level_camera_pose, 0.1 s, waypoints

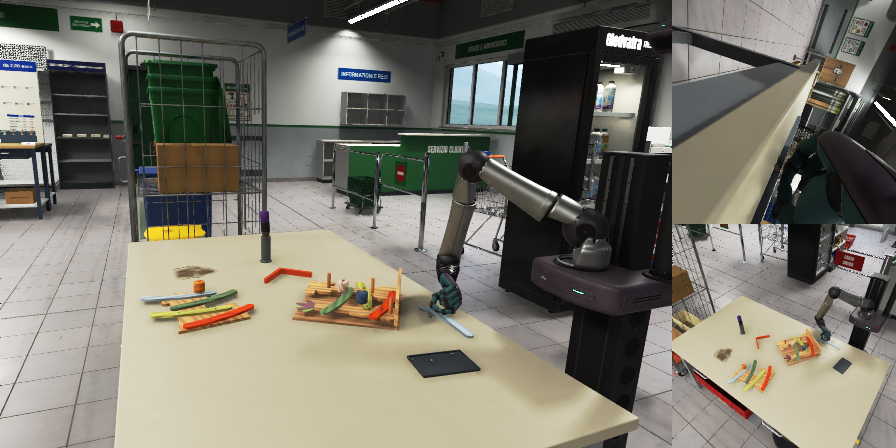R 316 557 1319, -73 41 -54, 60 2 -80, 0, tips 18 42 106, 20 53 106, 7 45 65, -10 42 58, -21 41 52. Base. Camera 573, 1 22 98, 100 -3 0
R579639580427541446560502420000t500500500i500500500m500500500r500500500l500500500 B500500500

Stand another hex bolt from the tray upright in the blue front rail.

R579639580429546447560502420000t501502499i500499500l500500499 B500501500
